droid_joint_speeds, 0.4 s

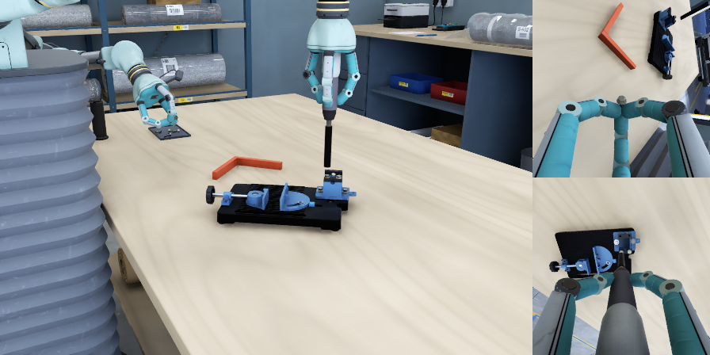R joints 105 33 -114 63 -102 98 -114, 619 -294 232, 0 0 -100, 35 -94 0, 22, tips 0 -19 145, 16 11 146, -16 8 146. L joints 27 55 -41 119 -115 62 -46, 432 147 107, 24 -72 -65, 23 -61 76, 0, tips 0 9 132, 8 -4 132, -5 -3 131. Torso joints 367. Base. Camera 49 -1140 438, 43 84 -34, 89 -46 -1

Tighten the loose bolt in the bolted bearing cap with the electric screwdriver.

[-0.02, 0.01, 0.01, 0.01, 0.00, -0.03, 0.02, 0.95, 0.000, 0.000, 0.000, 0.000, 0.000, 0.000, 0.000, 0.000, 0.000, 0.00, 0.00, 0.00, 0.00, 0.00, 0.00, 0.00, 1.00, 0.000, 0.000, 0.000, 0.000, -0.003, 0.000, 0.000, 0.000, 0.000, 0.000, 0.000, 0.000, 0.000]
